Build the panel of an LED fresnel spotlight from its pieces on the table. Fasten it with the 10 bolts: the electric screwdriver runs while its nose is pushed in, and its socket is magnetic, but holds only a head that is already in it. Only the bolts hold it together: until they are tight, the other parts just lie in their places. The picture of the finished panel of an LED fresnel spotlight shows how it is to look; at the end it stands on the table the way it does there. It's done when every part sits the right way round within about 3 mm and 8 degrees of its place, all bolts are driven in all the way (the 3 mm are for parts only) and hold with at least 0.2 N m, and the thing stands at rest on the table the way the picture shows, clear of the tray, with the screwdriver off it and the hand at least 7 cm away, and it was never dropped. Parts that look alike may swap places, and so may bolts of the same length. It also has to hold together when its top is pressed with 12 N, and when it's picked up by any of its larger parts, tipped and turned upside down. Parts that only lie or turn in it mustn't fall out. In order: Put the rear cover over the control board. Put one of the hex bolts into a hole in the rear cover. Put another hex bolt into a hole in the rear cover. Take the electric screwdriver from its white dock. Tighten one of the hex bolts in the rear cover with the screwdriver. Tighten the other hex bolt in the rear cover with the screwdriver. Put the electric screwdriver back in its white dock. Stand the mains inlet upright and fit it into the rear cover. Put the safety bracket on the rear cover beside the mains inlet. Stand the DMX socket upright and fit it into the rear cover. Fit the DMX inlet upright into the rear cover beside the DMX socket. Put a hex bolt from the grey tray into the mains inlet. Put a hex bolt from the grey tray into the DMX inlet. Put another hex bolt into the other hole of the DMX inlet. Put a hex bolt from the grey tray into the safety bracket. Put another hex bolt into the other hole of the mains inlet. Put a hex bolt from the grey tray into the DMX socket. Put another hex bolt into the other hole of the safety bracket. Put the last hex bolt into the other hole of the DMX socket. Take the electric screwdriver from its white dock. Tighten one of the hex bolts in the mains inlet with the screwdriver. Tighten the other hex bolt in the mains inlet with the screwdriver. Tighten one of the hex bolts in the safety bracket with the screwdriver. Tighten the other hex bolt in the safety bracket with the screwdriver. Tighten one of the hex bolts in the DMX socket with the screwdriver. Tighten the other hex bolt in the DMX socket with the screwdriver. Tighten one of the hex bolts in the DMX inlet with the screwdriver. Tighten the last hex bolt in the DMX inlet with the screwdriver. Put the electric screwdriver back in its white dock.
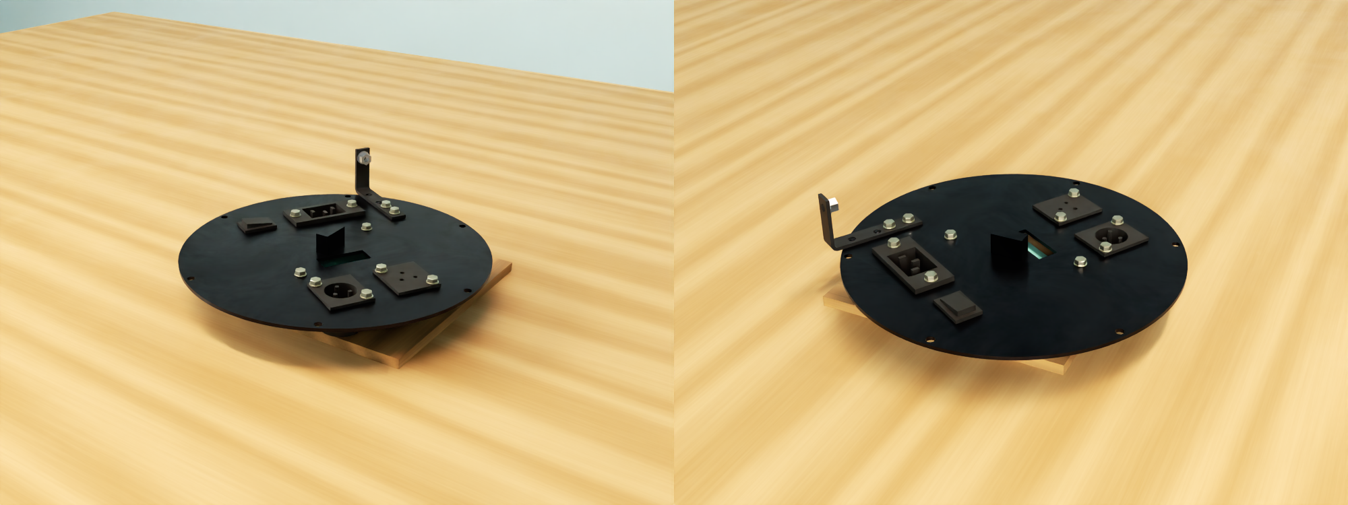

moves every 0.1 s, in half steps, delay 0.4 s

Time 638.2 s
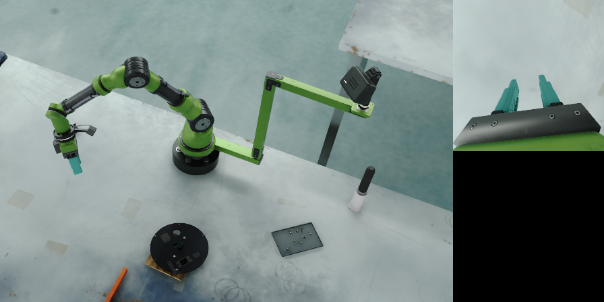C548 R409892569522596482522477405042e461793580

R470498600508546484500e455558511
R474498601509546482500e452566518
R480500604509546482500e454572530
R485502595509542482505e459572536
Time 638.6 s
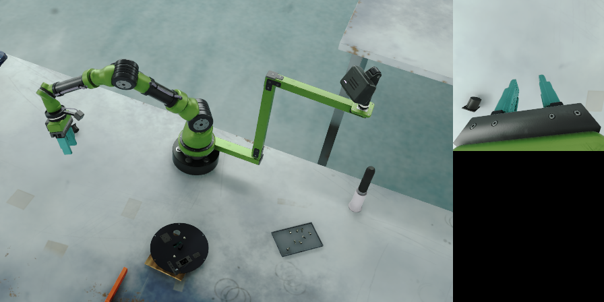C548 R400892589526594477484481403042e451801585

R488504581508538484497e467566541
R492512555506528490500e478552530
R500522523e487536506
R504522501
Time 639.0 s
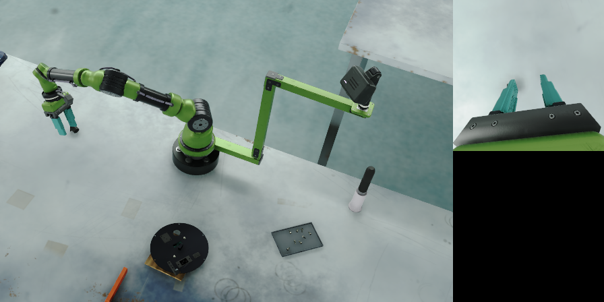C548 R395891611530592473450491414047e442814590

R503512497500500500500
hold
hold
hold
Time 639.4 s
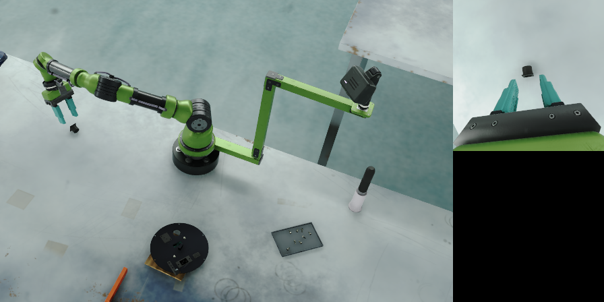C548 R393893624532590471434500425044e436826595

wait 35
R501504498500500500503
R503512497
R507520494500502500495
R510524491
